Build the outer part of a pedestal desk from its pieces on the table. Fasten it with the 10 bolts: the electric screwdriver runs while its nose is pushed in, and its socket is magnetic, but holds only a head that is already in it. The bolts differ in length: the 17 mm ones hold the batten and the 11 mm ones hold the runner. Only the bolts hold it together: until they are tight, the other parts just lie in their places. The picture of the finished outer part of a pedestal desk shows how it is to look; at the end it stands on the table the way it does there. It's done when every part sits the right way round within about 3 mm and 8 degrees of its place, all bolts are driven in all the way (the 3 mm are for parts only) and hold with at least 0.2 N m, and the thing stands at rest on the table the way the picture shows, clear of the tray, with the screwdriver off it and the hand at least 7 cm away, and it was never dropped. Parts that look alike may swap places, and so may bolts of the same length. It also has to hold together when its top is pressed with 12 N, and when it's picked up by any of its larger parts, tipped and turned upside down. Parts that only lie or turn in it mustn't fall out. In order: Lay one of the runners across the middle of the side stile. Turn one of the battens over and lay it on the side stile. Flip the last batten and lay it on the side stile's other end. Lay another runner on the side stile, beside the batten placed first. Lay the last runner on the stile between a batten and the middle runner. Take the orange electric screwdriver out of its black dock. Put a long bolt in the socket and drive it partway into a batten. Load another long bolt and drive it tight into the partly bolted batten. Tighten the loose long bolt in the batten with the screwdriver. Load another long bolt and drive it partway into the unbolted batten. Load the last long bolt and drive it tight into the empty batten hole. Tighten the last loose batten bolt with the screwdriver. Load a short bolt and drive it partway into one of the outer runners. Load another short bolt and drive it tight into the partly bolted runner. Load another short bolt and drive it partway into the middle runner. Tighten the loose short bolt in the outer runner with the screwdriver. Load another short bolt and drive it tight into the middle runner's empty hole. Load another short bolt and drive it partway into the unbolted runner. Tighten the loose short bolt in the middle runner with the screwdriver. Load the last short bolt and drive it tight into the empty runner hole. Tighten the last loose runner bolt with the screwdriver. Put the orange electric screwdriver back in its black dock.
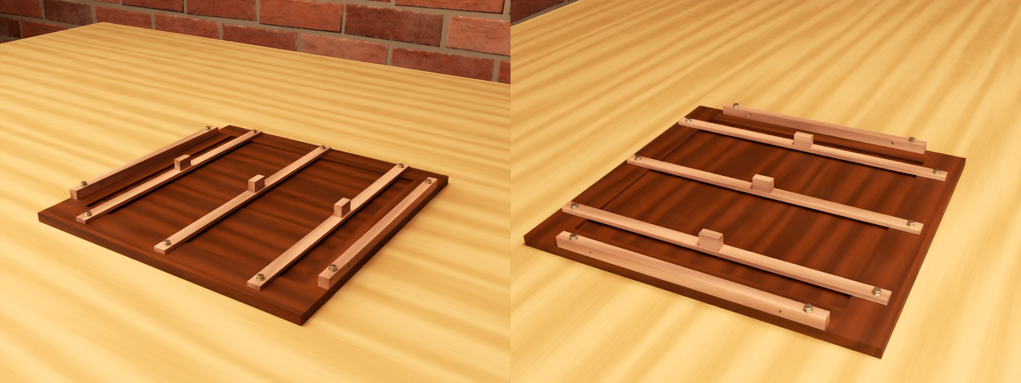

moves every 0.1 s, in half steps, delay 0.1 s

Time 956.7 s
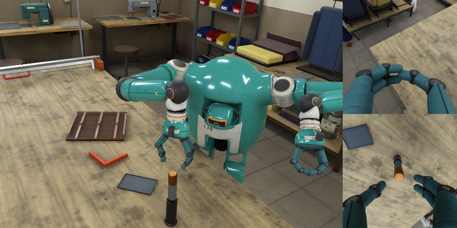C528 R512654461500599486591494460059t500461645i512538647m488537646e467620524 L618654446492577436401500512000t500506629i512496631m488495631e692609509

Lt500528506i500471506m500471506
hold
hold
hold
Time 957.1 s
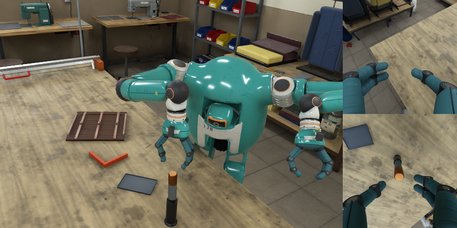C528 R512654461500599486591494460059t500461645i512538647m488537646e467620524 L618654446492577436401500512054t500536637i512464639m488465639e692609509

hold
Lt500501500
hold
hold
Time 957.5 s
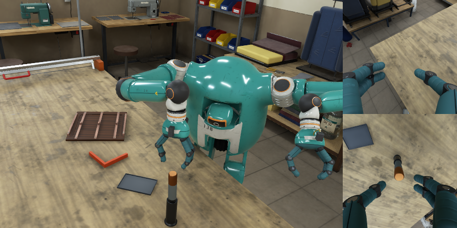C528 R512654461500599486591494460059t500461645i512538647m488537646e467620524 L618654446492577436401500512059t500539637i512462639m488462639e692609509

hold
hold
hold
hold
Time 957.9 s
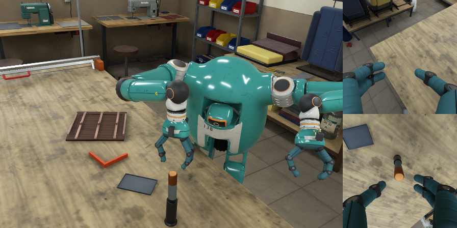C528 R512654461500599486591494460059t500461645i512538647m488537646e467620524 L618654446492577436401500512060t500539637i512462639m488462639e692609509

done
